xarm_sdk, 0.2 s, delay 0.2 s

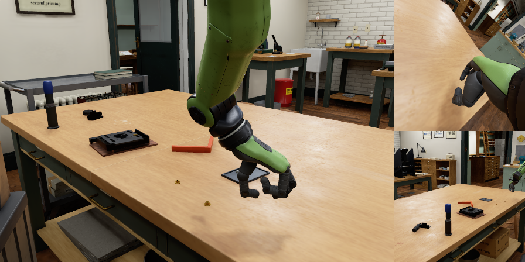R 72 -510 72, -2 0 -100, -29 -96 1, 13, tips 18 27 106, 18 67 108, 7 44 74, -10 40 66. Base. Camera -464 -261 389, 94 -20 -29, -21 -98 -1
arm.set_servo_cartesian([71.9, -510.4, 72.2, 179.6, 1.2, -17.0])
arm.set_gripper_position(113)
arm.move_thumb(17.5, 27.4, 106.1)
arm.move_index(17.6, 66.7, 107.8)
arm.move_middle(6.7, 43.8, 74.2)
arm.move_ring(-9.8, 40.4, 65.9)
base.move(0.0, 0.0, 0.0)

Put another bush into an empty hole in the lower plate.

arm.set_servo_cartesian([88.6, -508.9, 69.5, 181.2, 0.6, -13.9])
arm.set_gripper_position(114)
arm.move_thumb(17.4, 28.1, 106.2)
arm.move_index(17.6, 66.8, 107.7)
arm.move_middle(6.6, 43.8, 74.3)
arm.move_ring(-9.8, 40.5, 65.9)
